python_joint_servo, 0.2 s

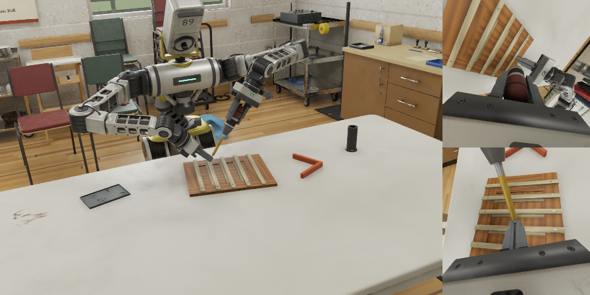R joints 79 49 -90 112 -74 45 -38, 403 -36 87, 0 71 -70, 100 0 0, 2. L joints 114 48 -104 111 -53 59 65, 405 68 217, -1 -57 -82, 18 -81 56, 36. Torso joints 313. Base. Camera 1744 -518 734, -85 34 -39, 39 92 -5
right.servo_j([1.372, 0.847, -1.576, 1.950, -1.292, 0.793, -0.667])
right.gripper.move(0.002)
left.servo_j([1.998, 0.830, -1.820, 1.929, -0.933, 1.022, 1.138])
left.gripper.move(0.036)
torso.move(0.313)
base.move(0.000, 0.000, 0.000)

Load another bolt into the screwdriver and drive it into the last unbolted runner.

right.servo_j([1.373, 0.850, -1.573, 1.952, -1.287, 0.795, -0.669])
right.gripper.move(0.000)
left.servo_j([2.030, 0.829, -1.855, 1.938, -0.921, 0.999, 1.351])
left.gripper.move(0.000)
